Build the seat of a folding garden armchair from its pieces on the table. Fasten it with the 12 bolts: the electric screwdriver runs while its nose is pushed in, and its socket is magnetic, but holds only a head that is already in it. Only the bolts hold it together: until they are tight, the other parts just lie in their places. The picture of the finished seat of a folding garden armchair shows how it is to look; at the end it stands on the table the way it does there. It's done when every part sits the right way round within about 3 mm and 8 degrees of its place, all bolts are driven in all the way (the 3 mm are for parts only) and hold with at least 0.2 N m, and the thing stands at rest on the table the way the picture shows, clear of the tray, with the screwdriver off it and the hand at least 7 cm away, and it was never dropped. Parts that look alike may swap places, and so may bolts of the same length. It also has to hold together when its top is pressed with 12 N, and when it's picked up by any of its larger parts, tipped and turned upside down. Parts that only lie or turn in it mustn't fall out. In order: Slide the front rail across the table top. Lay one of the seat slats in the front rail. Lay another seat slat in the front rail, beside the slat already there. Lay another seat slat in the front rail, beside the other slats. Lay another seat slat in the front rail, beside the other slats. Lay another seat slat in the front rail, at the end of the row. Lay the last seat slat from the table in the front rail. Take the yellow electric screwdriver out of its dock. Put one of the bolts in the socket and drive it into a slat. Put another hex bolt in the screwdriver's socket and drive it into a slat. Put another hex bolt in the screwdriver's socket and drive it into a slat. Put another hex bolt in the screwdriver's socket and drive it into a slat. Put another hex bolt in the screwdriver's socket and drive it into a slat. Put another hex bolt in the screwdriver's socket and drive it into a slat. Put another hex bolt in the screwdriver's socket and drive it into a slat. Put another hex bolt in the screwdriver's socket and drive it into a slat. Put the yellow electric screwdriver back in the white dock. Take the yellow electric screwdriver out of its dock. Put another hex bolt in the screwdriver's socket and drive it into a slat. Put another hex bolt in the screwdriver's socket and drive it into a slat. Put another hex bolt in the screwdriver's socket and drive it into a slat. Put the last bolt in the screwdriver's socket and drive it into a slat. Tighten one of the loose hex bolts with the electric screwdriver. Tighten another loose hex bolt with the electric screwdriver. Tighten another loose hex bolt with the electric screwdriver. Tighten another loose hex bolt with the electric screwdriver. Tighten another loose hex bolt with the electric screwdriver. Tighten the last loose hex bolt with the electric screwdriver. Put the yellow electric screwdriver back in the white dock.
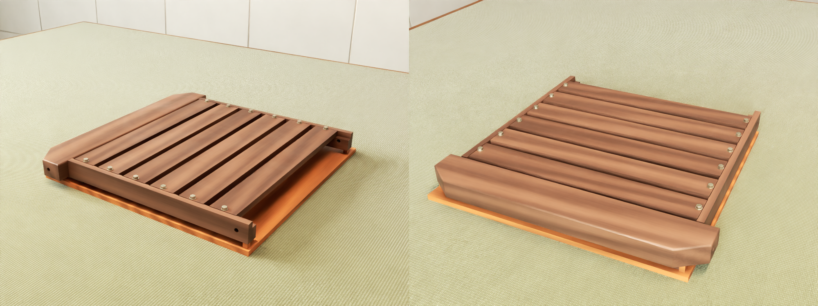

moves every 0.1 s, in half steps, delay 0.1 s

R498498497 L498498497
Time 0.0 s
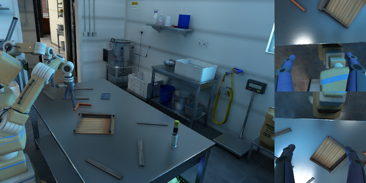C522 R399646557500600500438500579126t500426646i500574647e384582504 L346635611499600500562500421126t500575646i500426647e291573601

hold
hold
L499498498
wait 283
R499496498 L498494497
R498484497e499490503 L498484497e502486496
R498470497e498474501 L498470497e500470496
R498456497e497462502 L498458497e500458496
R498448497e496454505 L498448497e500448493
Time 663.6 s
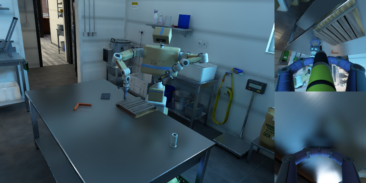C522 R484722755501600500505500600000t500491629i500505630e455620788 L565657733426566509496509401024t500522630i500481630e670595744

R501496502500478500500t500502499i500497498
R501498502500488500500t500501500i500499500
R501498502t500499500i500501500
Rt500497500i500503500
Rt500495500i500505500
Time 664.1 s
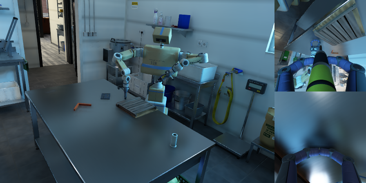C522 R484722755501600500488500599000t500491630i500505630e455619788 L565657733426566509496509401024t500522630i500481630e670595744

Rt500497500i500506500
Rt500499500i500505500
hold
hold
hold
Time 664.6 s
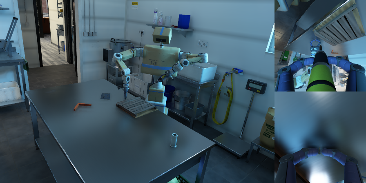C522 R484722755501600500489500599008t500487629i500512630e455620788 L565657733426566509496509401024t500522630i500481630e670595744

hold
R501492502
R501486502
R501478502
R502468503
R502458503
R501452502
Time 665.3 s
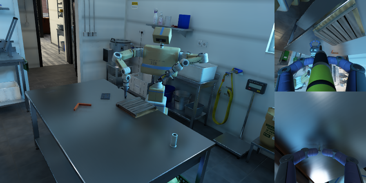C522 R484718755501600500489500599008t500487629i500512630e454617789 L565657733426566509496509401024t500522630i500481630e670595744

R498456501
R501466502500498500500
R503480501
R501490502
hold
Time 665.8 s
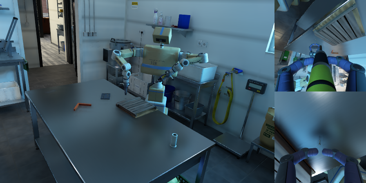C522 R484709755501600500488500599008t500487629i500512630e453612790 L565657733426566509496509401024t500522630i500481630e670595744

hold
hold
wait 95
R501498502500510500500
R501498502500532500500
R501500502500554500500
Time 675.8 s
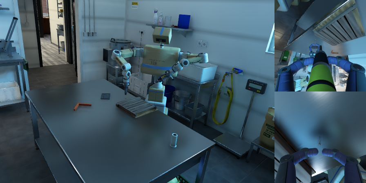C522 R484709755501600500490500600008t500487629i500512630e453612790 L565657733426566509496509401024t500522630i500481630e670595744

R499500503500570500500
R499500503500578500500e502508499
R501500502500580500500
R501502502500584500500
R501502502500582500500
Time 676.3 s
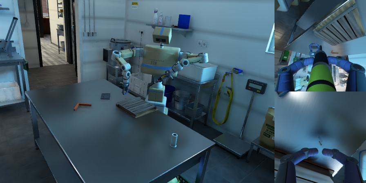C522 R484710755501600499550500587008t500487629i500512630e452614791 L565657733426566509496509401024t500522630i500481630e670594744

R501500502500580500500
R501500502500580500500
R501502502500582500500
R501502502500582500500e504508495
R500502500500582500500
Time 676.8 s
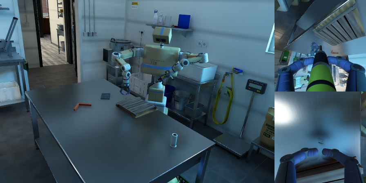C522 R484711755501600499595500530008t500487629i500512630e452618792 L565657733426566509496509401024t500522630i500481630e670594744

R500502500500580500500
R501502502500582500500
R501504502500582500500
R501504502500584500500t500501500e506504494
R499506503500582500500e506496491
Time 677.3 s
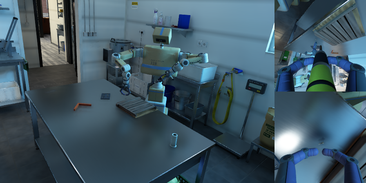C522 R483713754500600499591500458008t500487629i500512630e452621792 L565657733426566509496509401024t500522630i500481630e670595744

R499506503500580500500
R501506502500580500500
R501510502500580500500
R502518503500576500500
R500524504500564500500
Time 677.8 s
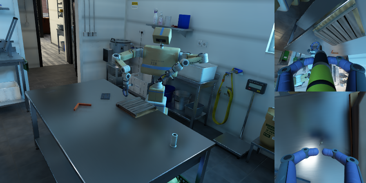C522 R483715754500600500539500408007t500488629i500512630e453623791 L565657733426566509496509401024t500522630i500481630e670595744

R499528503498536501500
R499526503498512501500
hold
R501502502500500500500
R501498502
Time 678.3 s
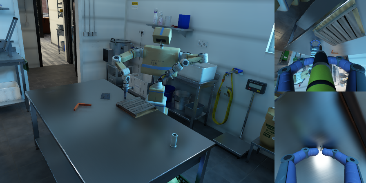C522 R483722755499600500510500401007t500488629i500512630e454628792 L565657733426566509496509401024t500522630i500481630e670595744

hold
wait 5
R500498500
R499500498
R500502500
R501502502
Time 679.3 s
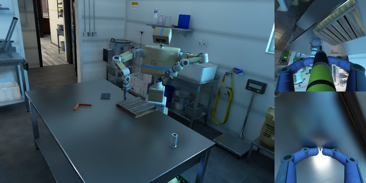C522 R483722754499600500510500401007t500488629i500512630e454628792 L565657733426566509496509401024t500522630i500481630e670595744

hold
R501500502t500504501i500496501
hold
hold
Rt500504500i500495500
Rt500499500i500499500
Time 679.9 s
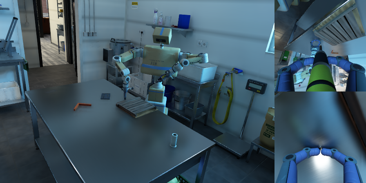C522 R483722754499600500510500401000t500492630i500509630e454628791 L565657733426566509496509401024t500522630i500481630e670595744

Rt500501499i500497498
Rt500502498i500495497
hold
Rt500502499i500496498
Re504530510
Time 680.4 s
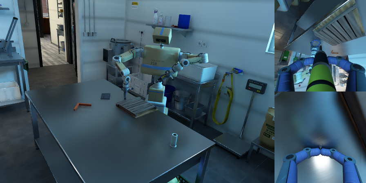C522 R483723754499600500510500401000t500493629i500507630e454628791 L565657733426566509496509401024t500522630i500481630e670595744

R502498503
R500494504
R500488504e501486494
R501480502
R500476500
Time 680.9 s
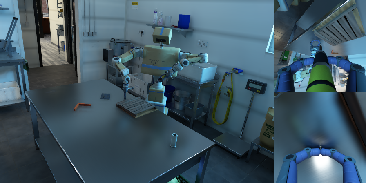C522 R483722754499600500510500401000t500493629i500507630e454631793 L565657733426566509496509401024t500522630i500481630e670595744

R500474500e497478492
R499480503
R499488503
hold
hold
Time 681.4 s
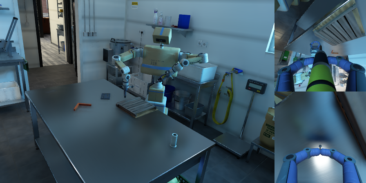C522 R483717754499600500510500401000t500493629i500507630e453626792 L565657733426566509496509401024t500522630i500481630e670595744

hold
hold
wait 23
R501488502498502494500 L490500504497502499500
R500474500497506481500 L472504508493506500500
R500462496498510468500 L446510513488508500500
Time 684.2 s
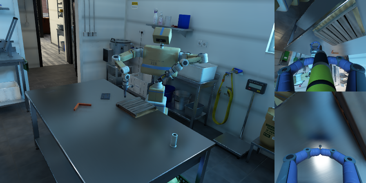C522 R483717754501600500510500400000t500493629i500507630e452626793 L565657733426566509495509400024t500522630i500481630e669595744

R498454494498514459500 L423514516485512502500
R496452490500514455500 L409518517482514502500e409508480
R496456486500514452500 L403520519479516501500
R499460479500514452500 L405522518479516501500
R498460475502514454500 L405522518479516501500
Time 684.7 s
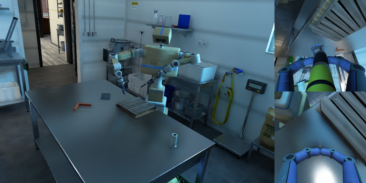C522 R483705751539592496496497400000t500493629i500506630e445623803 L542663737426567509482493402024t500522630i500481630e650597739

R500466474501510461500 L408520519481514503500e400514507
R502476477501508468500i500497499 L406520517481514503500
R503484486500506478500 L414522517482512502500
L425524517488508500500
Rt500503499 L445524514494504502500
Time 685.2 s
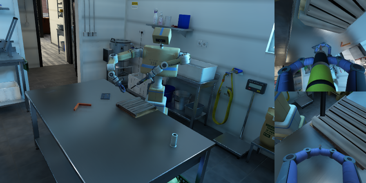C522 R482699745563577493488500401000t500493629i500506630e446624802 L517670741427567508470478407024t500522630i500481630e624601741

L462522508
Ri500496498 L482512502
L494504502
L501498502
hold
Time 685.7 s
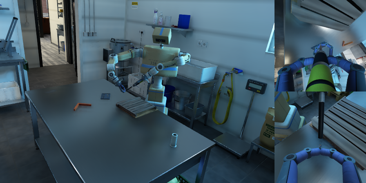C522 R483699745563577492488500401000t500493630i500506630e446624802 L509674742426567508469477408024t500522630i500481630e614606745

hold
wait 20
L499498503
L497502502502498499500
L495506503
L495506503502498499500
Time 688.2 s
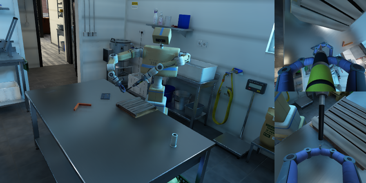C522 R483699745563577493488500401000t500493630i500506630e446624802 L509675742426567508469477408024t500522630i500481630e613607745

L495506503503498498500
L497504502
hold
hold
L504496502
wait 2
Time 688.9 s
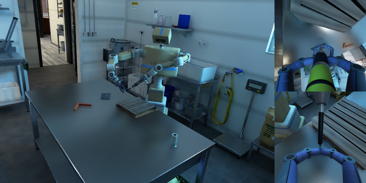C522 R483699745563577493488500401000t500493630i500506630e446624802 L507677743427568508470479407024t500522630i500481630e611609746

hold
hold
hold
Rt500503498
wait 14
L501496502
L498498501
hold
L499498503
hold
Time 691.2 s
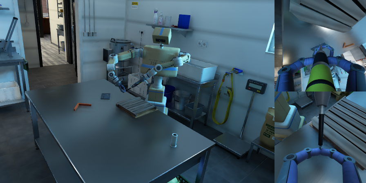C522 R483699745563577493488500401000t500493630i500506630e446624802 L506678743427568508470479407024t500522630i500481630e610609746

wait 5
L504496502
L505496504
L503496505
hold
hold
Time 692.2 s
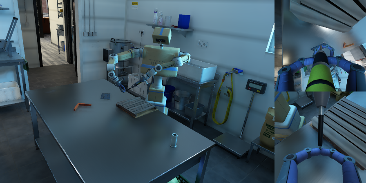C522 R483699745563577493488500401000t500493630i500506630e446624802 L506678743427568508470479407024t500522630i500481630e610609747

L503494501
L503496501
hold
L505498504
hold
L503494505
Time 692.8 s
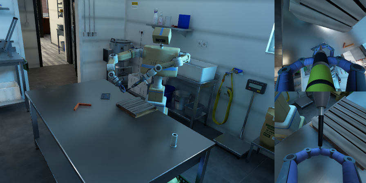C522 R483699745563577493488500401000t500493630i500506630e446624802 L506678743427568508470479407024t500522630i500481630e610609747

L502494503503498501500
L502494503509494499500
L503496501511490498500
L503496501496504500500
L504496502481518503500
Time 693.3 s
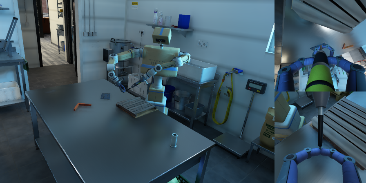C522 R483699745563577493488500401000t500493630i500506630e446624802 L506678743427568508474484405024t500522630i500480630e610610747

L503496501489508502500
L503496501509492499500
hold
L503496501500500500500
hold
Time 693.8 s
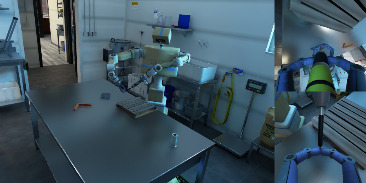C522 R483699745563577493488500401000t500493630i500506630e446624802 L506678743427568509471481406024t500522630i500480630e610610747

L502496503
hold
hold
hold
hold
hold
hold
hold
hold
hold
hold
Lt500481489
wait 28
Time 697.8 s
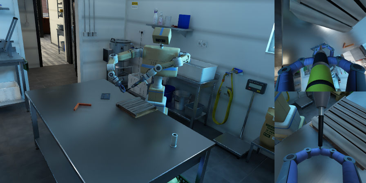C522 R483699745563577493488500401000t500493630i500506630e446624802 L506678743427568508470480407024t500522630i500481630e610610747

hold
hold
Ri500496498
Rt500501499i500498499
Rt500499500i500501500
Rt500497500i500503500
Rt500495500i500505500
Rt500494500i500507500
Rt500495500
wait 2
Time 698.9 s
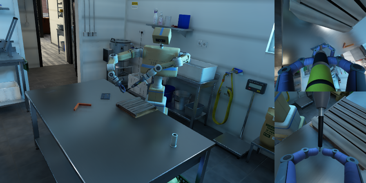C522 R483699745563577493488500401009t500487630i500512630e446624802 L506678743427568508470480407024t500522630i500481630e610610747

Rt500498500i500502500
hold
R493488504497494502500 L514486500
R477474508489486505500t500500501i500500501 L534474497499500498500
R466472510476470511500e496466498 L557470492497500492500e534458486
R464482511464450518500t500501500i500499500 L576472489499500484500
